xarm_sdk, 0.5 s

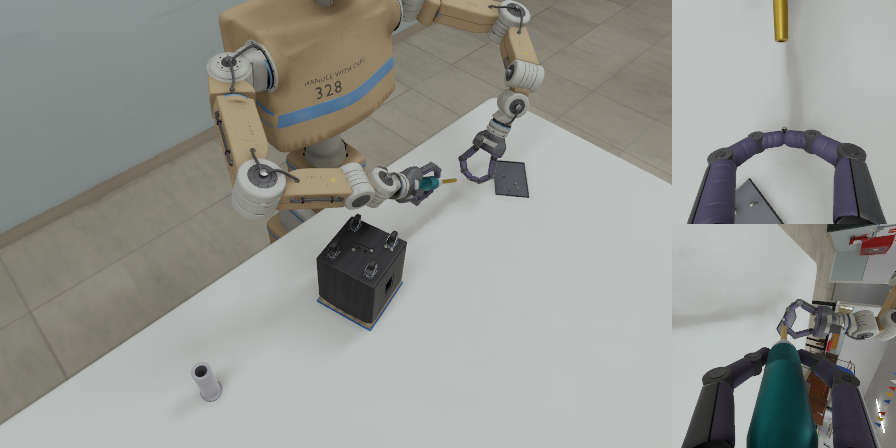R 378 36 172, 2 87 -50, -4 50 86, 25, tips 0 -22 146, 0 20 146. L 380 215 63, 0 -50 -87, -100 0 0, 0, tips 0 7 130, 0 -6 131. Base. Camera 875 -719 1038, -49 43 -76, 67 74 -2
right.set_servo_cartesian([377.9, 35.9, 172.0, 120.0, 2.3, -180.0])
right.set_gripper_position(171)
right.move_thumb(0.0, -21.8, 146.0)
right.move_index(0.0, 20.2, 145.8)
left.set_servo_cartesian([379.7, 214.7, 63.0, 179.8, -30.1, -89.8])
left.set_gripper_position(0)
left.move_thumb(0.0, 7.3, 129.8)
left.move_index(0.0, -5.8, 130.6)
base.move(0.0, 0.0, 0.0)

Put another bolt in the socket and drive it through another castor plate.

right.set_servo_cartesian([378.2, 89.3, 141.7, 120.6, 10.7, -175.2])
right.set_gripper_position(72)
right.move_thumb(0.0, 5.2, 133.6)
right.move_index(0.0, -16.5, 125.4)
left.set_servo_cartesian([379.9, 215.3, 62.7, 179.8, -30.1, -89.7])
left.set_gripper_position(2)
left.move_thumb(0.0, 1.6, 126.3)
left.move_index(0.0, 3.6, 124.4)
